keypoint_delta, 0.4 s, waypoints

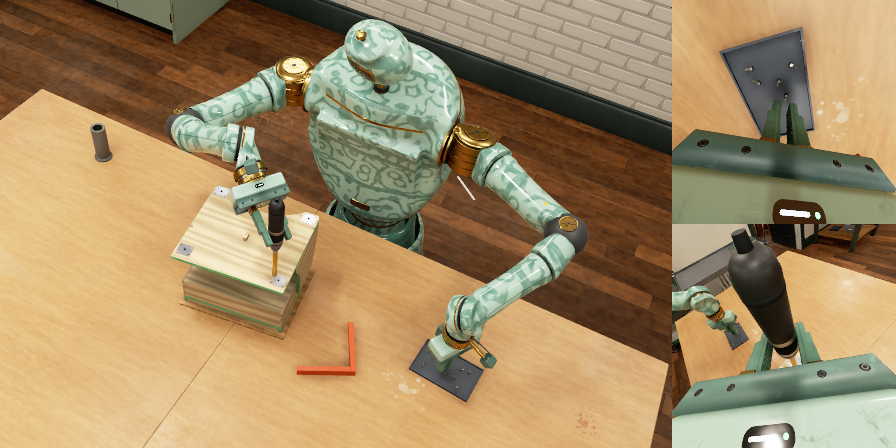R -25 1109 928, 43 45 -78, -87 0 -49, 31. L 364 1410 831, -2 100 3, -86 0 -52, 9. Camera 1442, 6 75 66, 100 -8 0

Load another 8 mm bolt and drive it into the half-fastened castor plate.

R512432567537501549570501537 L500500500496500497503500502
